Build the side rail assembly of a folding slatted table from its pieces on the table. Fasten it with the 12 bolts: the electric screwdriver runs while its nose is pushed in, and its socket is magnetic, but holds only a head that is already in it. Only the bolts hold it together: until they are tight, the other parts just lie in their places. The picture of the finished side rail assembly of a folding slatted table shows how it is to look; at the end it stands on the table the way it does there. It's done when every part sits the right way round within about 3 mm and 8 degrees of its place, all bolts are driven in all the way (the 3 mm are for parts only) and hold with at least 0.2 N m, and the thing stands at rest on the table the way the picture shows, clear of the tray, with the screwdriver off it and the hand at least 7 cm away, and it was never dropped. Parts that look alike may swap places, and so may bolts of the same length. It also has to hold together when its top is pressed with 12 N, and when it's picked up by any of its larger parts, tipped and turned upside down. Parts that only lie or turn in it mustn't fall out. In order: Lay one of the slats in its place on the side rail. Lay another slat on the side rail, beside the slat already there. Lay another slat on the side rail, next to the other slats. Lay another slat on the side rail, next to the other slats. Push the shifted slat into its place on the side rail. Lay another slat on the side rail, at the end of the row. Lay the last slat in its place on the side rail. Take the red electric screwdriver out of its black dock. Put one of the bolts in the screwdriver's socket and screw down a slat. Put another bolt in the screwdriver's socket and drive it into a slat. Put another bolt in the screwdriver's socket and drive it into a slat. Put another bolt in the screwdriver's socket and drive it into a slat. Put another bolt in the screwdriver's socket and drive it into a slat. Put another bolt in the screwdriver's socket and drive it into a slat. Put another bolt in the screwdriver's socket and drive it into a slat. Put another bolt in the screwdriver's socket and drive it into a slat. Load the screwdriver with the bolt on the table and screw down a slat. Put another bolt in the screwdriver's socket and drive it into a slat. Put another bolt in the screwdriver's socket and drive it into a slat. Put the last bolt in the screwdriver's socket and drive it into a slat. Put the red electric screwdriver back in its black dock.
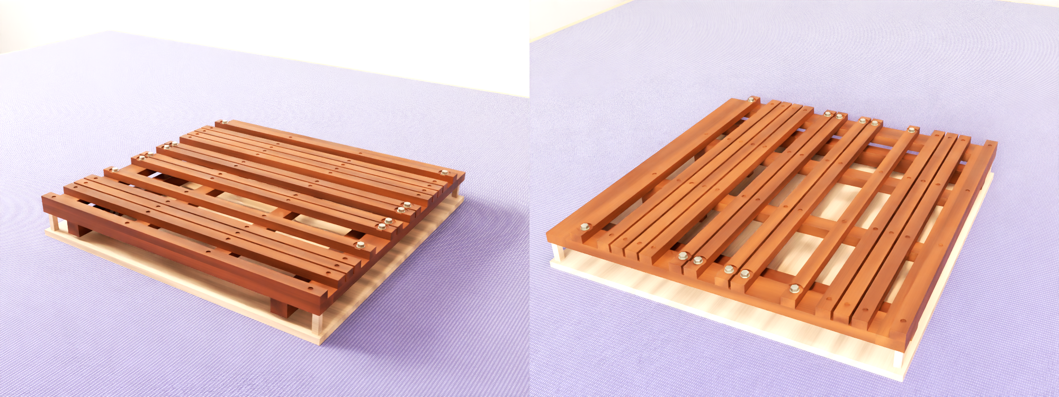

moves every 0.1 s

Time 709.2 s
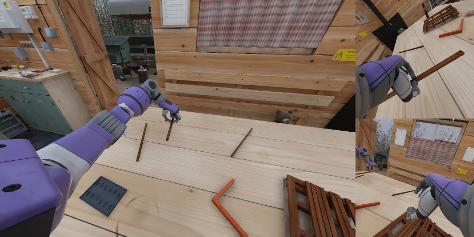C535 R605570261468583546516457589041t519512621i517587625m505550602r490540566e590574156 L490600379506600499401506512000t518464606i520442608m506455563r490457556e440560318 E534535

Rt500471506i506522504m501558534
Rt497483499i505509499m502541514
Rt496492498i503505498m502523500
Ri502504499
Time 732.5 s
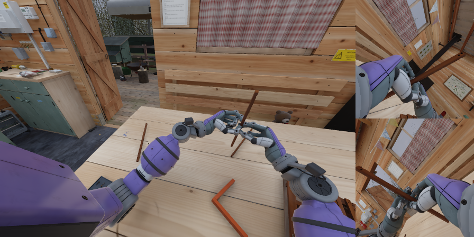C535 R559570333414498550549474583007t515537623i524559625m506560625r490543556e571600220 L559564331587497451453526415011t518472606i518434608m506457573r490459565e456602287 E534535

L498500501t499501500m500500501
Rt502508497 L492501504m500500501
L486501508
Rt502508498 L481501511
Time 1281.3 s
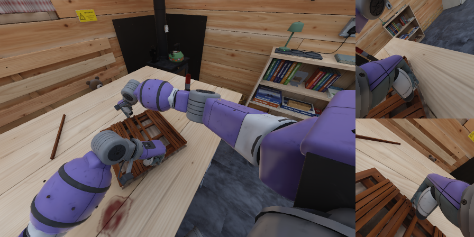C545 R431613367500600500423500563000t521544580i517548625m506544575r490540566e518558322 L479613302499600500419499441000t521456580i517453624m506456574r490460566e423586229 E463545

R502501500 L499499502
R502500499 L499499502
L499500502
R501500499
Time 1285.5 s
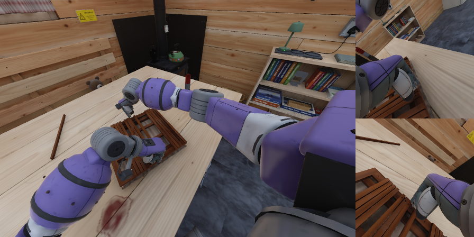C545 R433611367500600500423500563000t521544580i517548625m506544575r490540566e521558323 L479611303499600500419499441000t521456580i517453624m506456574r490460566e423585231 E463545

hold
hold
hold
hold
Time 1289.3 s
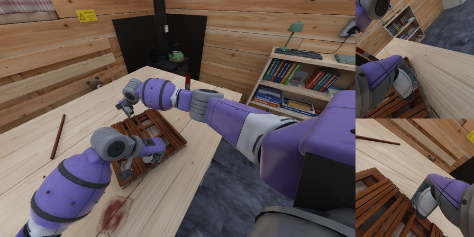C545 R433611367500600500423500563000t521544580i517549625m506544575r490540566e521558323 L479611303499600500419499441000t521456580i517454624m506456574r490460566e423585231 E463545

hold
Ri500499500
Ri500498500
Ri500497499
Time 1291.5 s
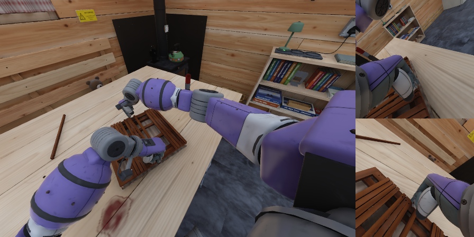C545 R433612367500600500423500563000t521544580i517549625m506543575r490540566e521558323 L479611303499600500419499441000t521456580i518453624m506456574r490460566e423585231 E463545

Li499499500
hold
hold
hold
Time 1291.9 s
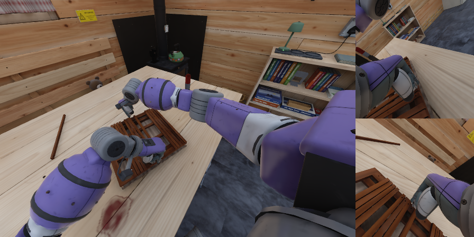C545 R433611367500600500423500563000t521544580i517549625m506544575r490540566e521558323 L479611303499600500419499441000t521456580i518454624m506456575r490460566e423585231 E463545

hold
hold
hold
hold
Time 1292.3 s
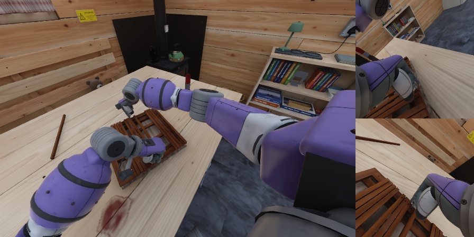C545 R433611367500600500423500563000t521544580i517549625m506544575r490540566e521558323 L479611303499600500419499441000t521456580i518454624m506456575r490460566e423585231 E463545

hold
hold
Li500498501
hold
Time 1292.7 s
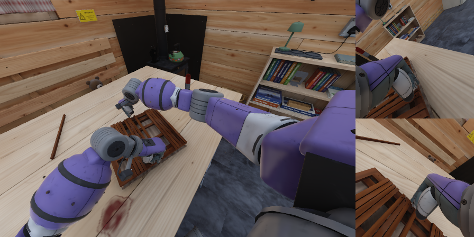C545 R433611367500600500423500563000t521544580i517549625m506544575r490540566e521558323 L479611303499600500419499441000t521456580i518454624m506456575r490460566e423585231 E463545

Li500498501
hold
Ri500498499 Li499498501
hold
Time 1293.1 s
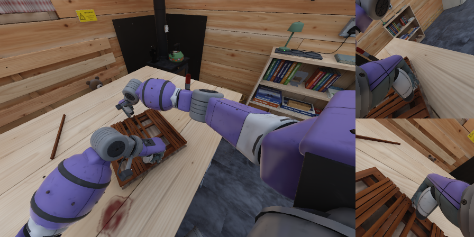C545 R433612367500600500423500563000t521544580i517550625m506544575r490540566e521558323 L479611303499600500419499441000t521456580i518454624m506456574r490460566e423585231 E463545

Ri500497499 Li499497501
Li499498501
hold
Li499497501
Ri500496499 Li499498501
hold
Li499497501
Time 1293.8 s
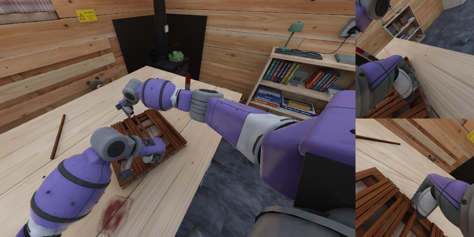C545 R433612367500600500423500563000t521544580i517549625m506544575r490540566e521558323 L479611303499600500419499441000t521456580i517453624m506456574r490460566e423585231 E463545

hold
Ri500501500 Li500499500
Ri500501501 Li500501500
Ri499504501
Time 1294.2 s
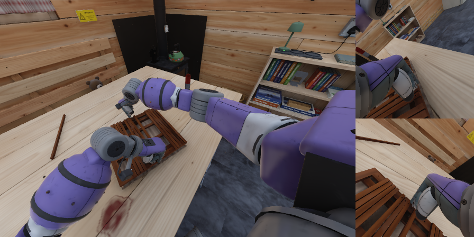C545 R433611367500600500423500563000t521544580i518544623m506544575r490540566e521558323 L479611303499600500419499441000t521456580i517452625m506456574r490460566e423585231 E463545

hold
Li500502500
Li500501500
Ri499503501
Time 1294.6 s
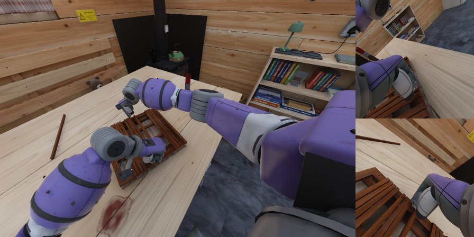C545 R433612367500600500423500563000t521544580i517549624m506544575r490540566e521558323 L479612303499600500419499441000t521456580i517453624m506456574r490460566e423585231 E463545

Ri499503501 Li500499500
Ri500498500
hold
Li500501500
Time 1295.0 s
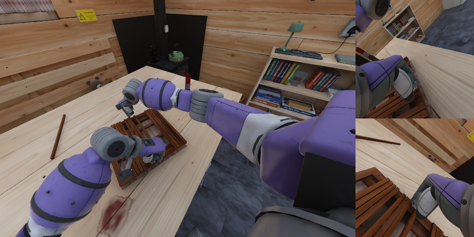C545 R433612367500600500423500563000t521544580i517550625m506544575r490540566e521558323 L479611303499600500419499441000t521456580i517452624m506456574r490460566e423585231 E463545

hold
hold
Li500499500
Ri500498499
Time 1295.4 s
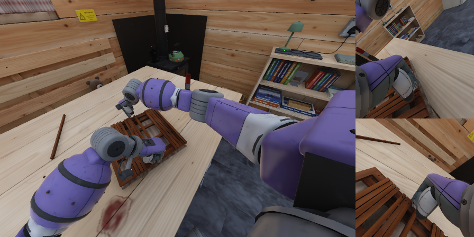C545 R433612367500600500423500563000t521544580i517549625m506544575r490540566e521558323 L479612303499600500419499441000t521456580i517454624m506456574r490460566e423585231 E463545

hold
Ri501497499
Ri500501500
Li499497501
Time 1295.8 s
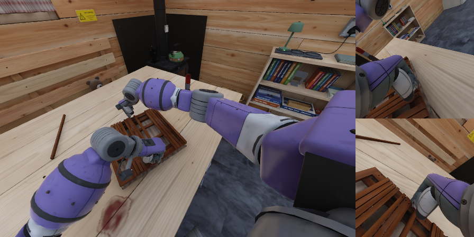C545 R433612367500600500423500563000t521544580i517548625m506544575r490540566e521558323 L479612303499600500419499441000t521456580i518455624m506456574r490460566e423585231 E463545

Ri499500500
Ri500498500
Ri500501501
Ri500499500
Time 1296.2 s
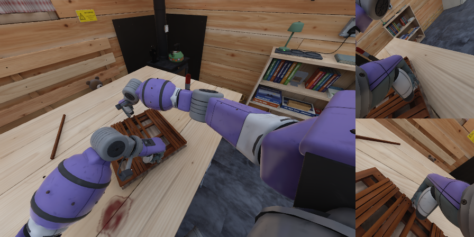C545 R433612367500600500423500563000t521544580i517550625m506544575r490540566e521558323 L479611303499600500419499441000t521456580i517454624m506456574r490460566e423585231 E463545

Ri500497499
hold
Ri500498499
hold
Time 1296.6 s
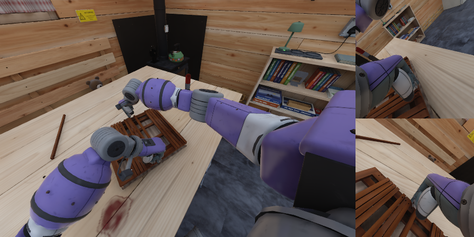C545 R433612367500600500423500563000t521544580i517547624m506544575r490540566e521558323 L479611303499600500419499441000t521456580i517453624m506456574r490460566e423585231 E463545

hold
hold
Ri499505502
Ri500502501
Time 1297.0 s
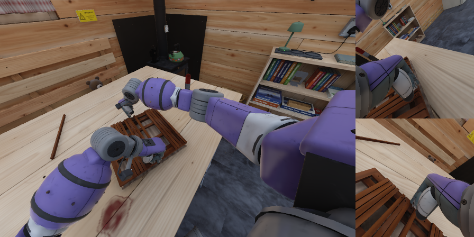C545 R433611367500600500423500563000t521544580i518545624m506544575r490540566e521558323 L479611303499600500419499441000t521456580i517453624m506456574r490460566e423585231 E463545

Ri499504501
hold
hold
Ri500502501
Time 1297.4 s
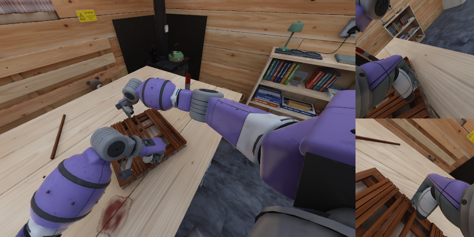C545 R433611367500600500423500563000t521544580i518544623m506544575r490540566e521558323 L479611303499600500419499441000t521456580i517453624m506456574r490460566e423585231 E463545

Ri499504501
Ri500502501
Ri499503501
hold
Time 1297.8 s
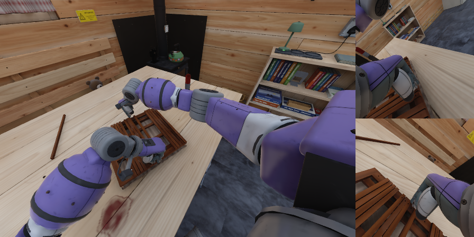C545 R433611367500600500423500563000t521544580i517547624m506544575r490540566e521558323 L479611303499600500419499441000t521456580i517453624m506456574r490460566e423585231 E463545

hold
hold
hold
hold
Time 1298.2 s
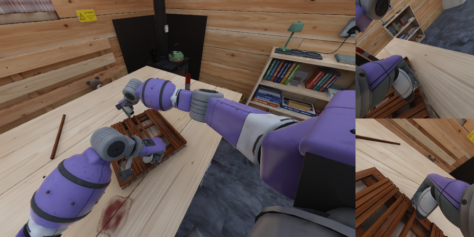C545 R433612367500600500423500563000t521544580i517549625m506544575r490540566e521558323 L479611303499600500419499441000t521456580i517453624m506456574r490460566e423585231 E463545

hold
hold
Ri500499500
hold
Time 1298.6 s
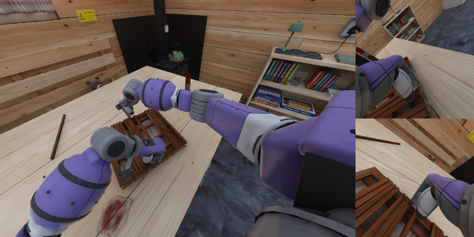C545 R433612367500600500423500563000t521544580i517550625m506544575r490540566e521558323 L479611303499600500419499441000t521456580i517453624m506456574r490460566e423585231 E463545

Ri500498499
Ri500497499
hold
Li500498501
Ri501497499
Ri501496499 Li500497501
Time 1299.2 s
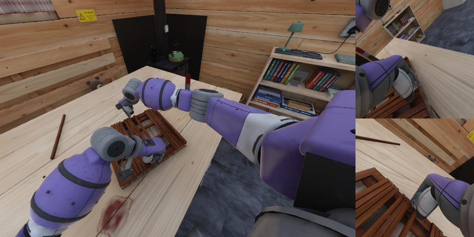C545 R433611367500600500423500563000t521544580i517547624m506544575r490540566e521558323 L479611303499600500419499441000t521456580i517452625m506456574r490460566e423585231 E463545

Ri500499500 Li500499500
hold
Ri500501500 Li500501500
Li500502500
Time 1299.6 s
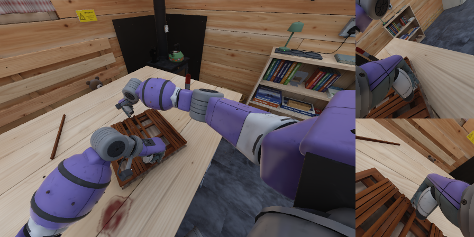C545 R433611367500600500423500563000t521544580i517547624m506544575r490540566e521558323 L479611303499600500419499441000t521456580i517452625m506456574r490460566e423585231 E463545

Li500501500
hold
Ri499503501
Ri499500500
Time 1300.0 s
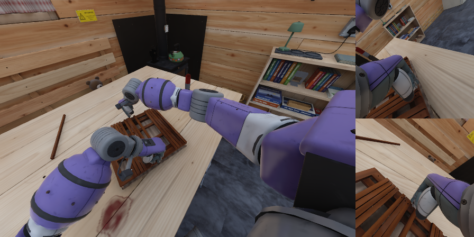C545 R433611367500600500423500563000t521544580i517549625m506544575r490540566e521558323 L479611303499600500419499441000t521456580i518453624m506456574r490460566e423585231 E463545

Ri500499500
Ri500502501
Ri500500501 Li499499500
Ri500497499
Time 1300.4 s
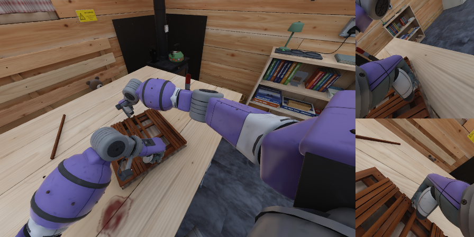C545 R433612367500600500423500563000t521544580i517551625m506544575r490540566e521558323 L479611303499600500419499441000t521456580i517453624m506456574r490460566e423585231 E463545

hold
hold
hold
Ri501497499
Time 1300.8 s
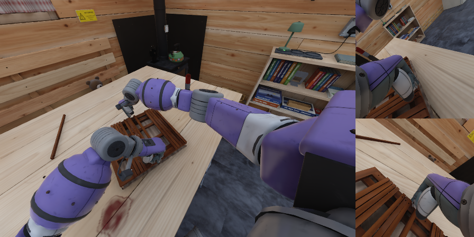C545 R433612367500600500423500563000t521544580i517550625m506544575r490540566e521558323 L479612303499600500419499441000t521456580i518454624m506456574r490460566e423585231 E463545

hold
Ri501496499 Li499497501
Li499496501
hold
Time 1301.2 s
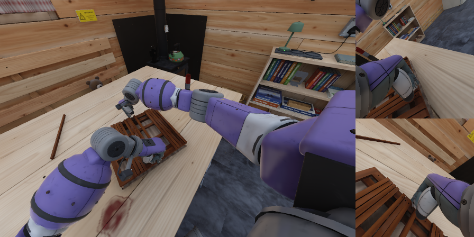C545 R433612367500600500423500563000t521544580i517549625m506544575r490540566e521558323 L479612303499600500419499442000t521456580i517454624m506456574r490460566e423585231 E463545

Ri500496499 Li499496501
hold
hold
Ri500496499 Li499495502
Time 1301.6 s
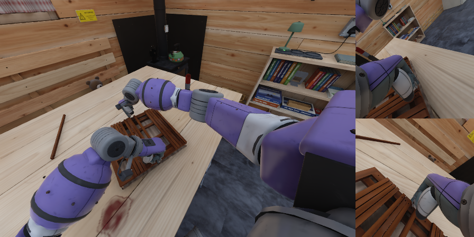C545 R433612367500600500423500563000t521544580i517549625m506544575r490540566e521558323 L479612303499600500419499442000t521456580i517453624m506456574r490460566e423585231 E463545

hold
hold
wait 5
Li500498500
Li500499500
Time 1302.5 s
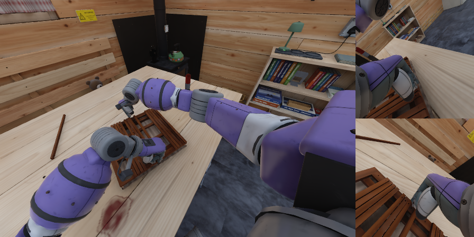C545 R433612367500600500423500563000t521544580i517548625m506544575r490540566e521558323 L479611303499600500419499442000t521456580i517451625m506456574r490460566e423585231 E463545

Li500501500
Li499499501
Li499499500
hold
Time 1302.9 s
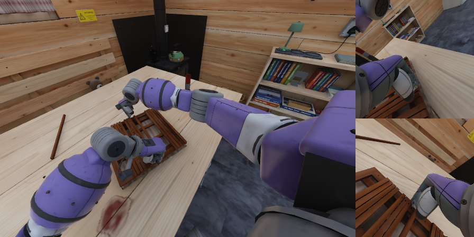C545 R433612367500600500423500563000t521544580i517548625m506544575r490540566e521558323 L479611303499600500419499442000t521456580i517451625m506456574r490460566e423585231 E463545

Li500499500
Li499496501
Li499496501
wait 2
Li499495502
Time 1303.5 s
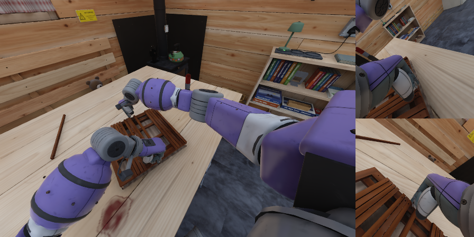C545 R433612367500600500423500563000t521544580i517548625m506544575r490540566e521558323 L479612303499600500419499442000t521456580i517454624m506456574r490460566e423585231 E463545

hold
Ri500497499
hold
Li499498501
hold
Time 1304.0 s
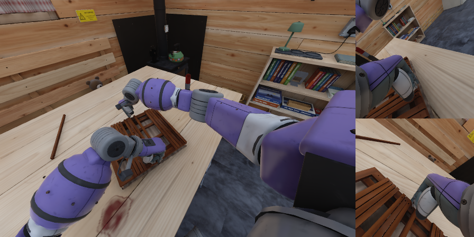C545 R433612367500600500423500563000t521544580i517548625m506544575r490540566e521558323 L479611303499600500419499442000t521456580i517450625m506456574r490460566e423585231 E463545

hold
hold
Li499499500
hold
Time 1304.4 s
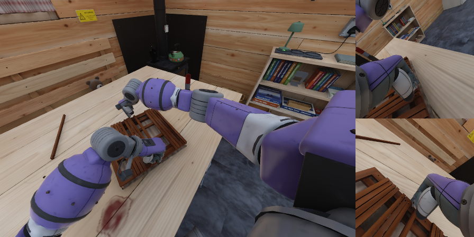C545 R433612367500600500423500563000t521544580i517548625m506544575r490540566e521558323 L479611303499600500419499442000t521456580i517452625m506456574r490460566e423585231 E463545

Ri501496498
hold
Li499496501
Ri501494498
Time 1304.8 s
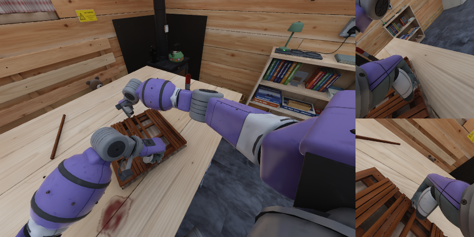C545 R433612367500600500423500563000t521544580i517548624m506544575r490540566e521558323 L479612303499600500419499442000t521456580i517453624m506456574r490460566e423585231 E463545

Ri500495498 Li499495501
hold
Ri501494498
Li499494502
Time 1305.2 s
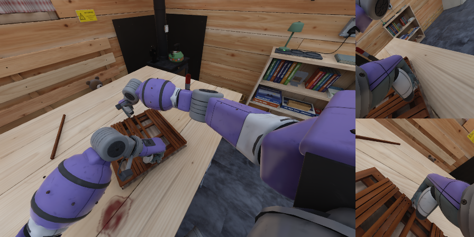C545 R433612367500600500423500563000t521544580i517548625m506544575r490540566e521558323 L479612303499600500419499442000t521456580i517453624m506456574r490460566e423585231 E463545

Ri501493498
Ri501495498
Li499497501
hold
Ri500497499 Li499499500
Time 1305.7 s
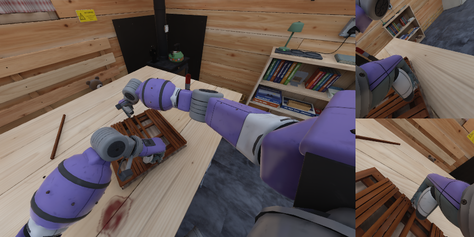C545 R433612367500600500423500563000t521544580i517547624m506544575r490540566e521558323 L479611303499600500419499442000t521456580i517450625m506456574r490460566e423585231 E463545

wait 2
Li499500500
hold
Li500501500
Li499499500
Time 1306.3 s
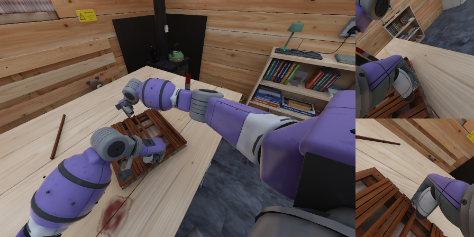C545 R433612367500600500423500563000t521544580i517548625m506544575r490540566e521558323 L479611303499600500419499442000t521456580i517450625m506456574r490460566e423585231 E463545

Li500501500
hold
hold
Ri501496498
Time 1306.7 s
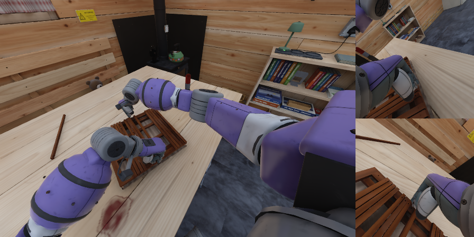C545 R433612367500600500423500563000t521544580i517548625m506544575r490540566e521558323 L479612303499600500419499442000t521456580i517452624m506456574r490460566e423585231 E463545

hold
hold
hold
Ri500496498
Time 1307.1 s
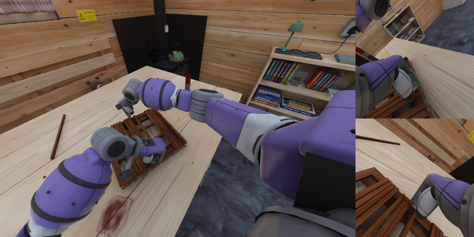C545 R433612367500600500423500563000t521544580i518547624m506544575r490540566e521558323 L479612303499600500419499442000t521456580i517452624m506456574r490460566e423585231 E463545

hold
hold
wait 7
Ri500498499
hold
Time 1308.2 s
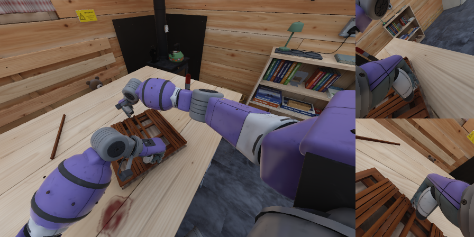C545 R432611367500600500423500563000t521544580i518546624m506544575r490540566e520558323 L479612303499600500419499442000t521456580i517452624m506456574r490460566e423585231 E463545

Ri500499499
Ri499506502
Ri499503501
Ri499504501 Li500501500
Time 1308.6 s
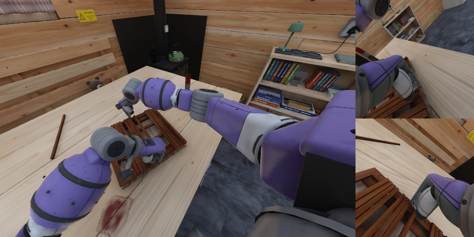C545 R433611367500600500423500563000t521544580i518543623m506544575r490540566e521558323 L479611303499600500419499441000t521456580i517452625m506456574r490460566e423585231 E463545

Ri499505502
hold
Li500499500
hold
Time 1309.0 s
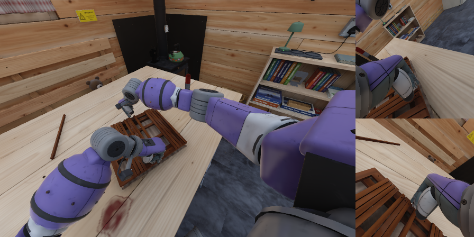C545 R433611367500600500423500563000t521544580i517548624m506544575r490540566e521558323 L479611303499600500419499441000t521456580i517454624m506456574r490460566e423585231 E463545

hold
Li500498501
Ri500499500 Li500498501
Li499497501
